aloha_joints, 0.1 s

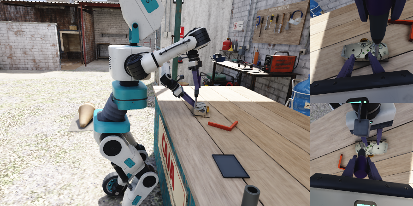R joints 118 12 -106 92 -75 86 -64, 471 -48 187, 18 -15 -97, 65 76 0, 36. L joints 92 20 -117 123 -156 76 101, 484 7 56, 74 -20 -64, -33 -94 -9, 50. Torso joints 276. Base. Camera -141 -1175 479, 27 91 -31, 96 -27 3
[1.602, 0.346, -2.039, 2.148, -2.724, 1.325, 1.768, 0.39, 2.057, 0.215, -1.850, 1.611, -1.316, 1.505, -1.122, 0.28, 0.276, 0.000, 0.000, 0.000]

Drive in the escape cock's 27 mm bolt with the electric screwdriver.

[1.602, 0.344, -2.040, 2.146, -2.716, 1.322, 1.762, 0.39, 2.052, 0.215, -1.853, 1.613, -1.319, 1.500, -1.121, 0.20, 0.275, 0.000, 0.000, 0.000]
